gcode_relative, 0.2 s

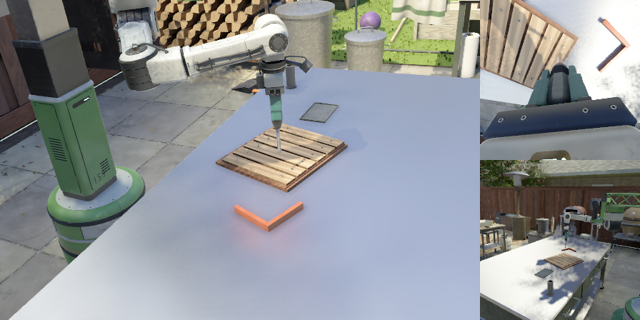R 814 -84 980, 0 0 -100, 41 -91 0, 31. Base. Camera 1344 -1214 1559, -44 75 -50, 89 45 -10

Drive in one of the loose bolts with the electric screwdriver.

G91 G1 X2.8 Y-9.2 Z-11.9 A0.0 B0.2 C-1.0 S0.0
